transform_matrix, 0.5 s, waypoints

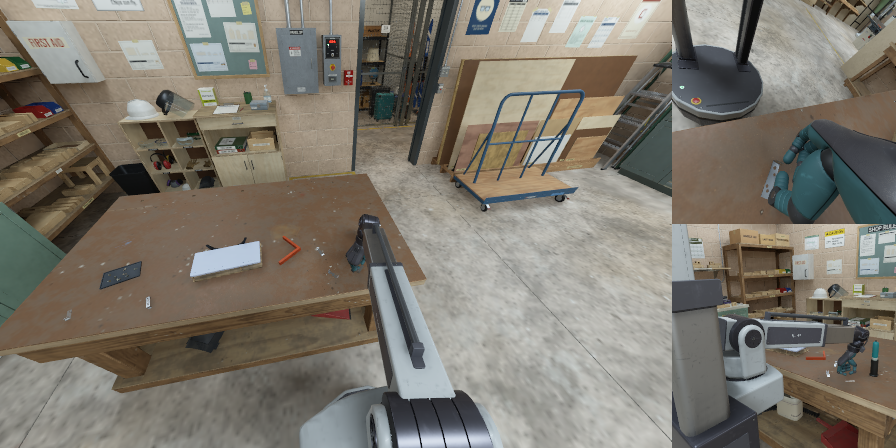R 644 -70 34, 15 -23 -96, -54 79 -28, 0, tips 18 34 104, 19 61 104, 6 36 86, -9 31 78, -18 32 70. Base. Camera 36 156 872, 73 -13 -67, -18 -98 0
matrix: -0.826 -0.543 0.147 0.644 -0.563 0.793 -0.234 -0.070 0.010 -0.277 -0.961 0.034; gripper: 0.000; thumb: 0.018 0.034 0.104; index: 0.019 0.061 0.104; middle: 0.006 0.036 0.086; ring: -0.009 0.031 0.078; little: -0.018 0.032 0.070
base: 0.000 0.000 0.000

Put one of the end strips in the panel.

matrix: -0.699 -0.704 0.124 0.637 -0.715 0.689 -0.116 -0.058 -0.003 -0.170 -0.985 0.031; thumb: 0.017 0.034 0.104; index: 0.019 0.062 0.104; little: -0.018 0.032 0.071
